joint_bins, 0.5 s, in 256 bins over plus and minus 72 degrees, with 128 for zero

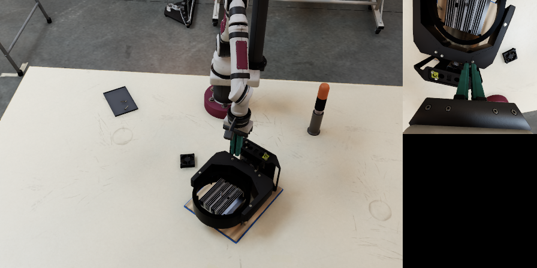R joints -7 23 107 -16 58 -164, 377 47 156, 1 -1 -100, -40 -91 0, 5. Camera 1338 30 1267, -68 -6 -73, -9 100 0

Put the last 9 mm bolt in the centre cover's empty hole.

126 132 128 129 124 126 0
